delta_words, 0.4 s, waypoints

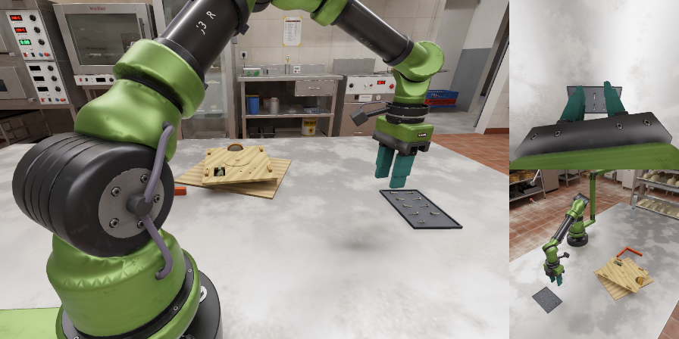R 285 232 447, 2 100 1, -19 0 98, 36. Camera 314, -1 43 90, 100 1 0

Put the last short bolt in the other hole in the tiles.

R right 66 down 45 near 56 cw 14 tipleft 1
